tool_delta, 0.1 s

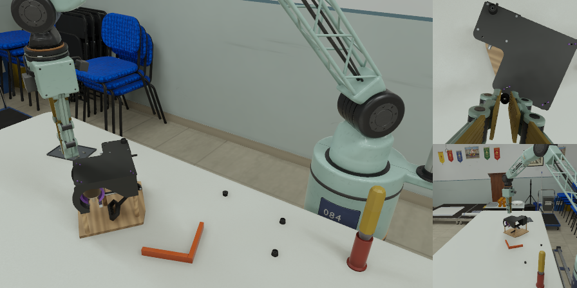R -373 475 808, 0 100 2, 57 1 -82, 15. Base. Camera 1461, 1 49 87, 100 -2 0

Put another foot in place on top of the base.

R501500502499499500491
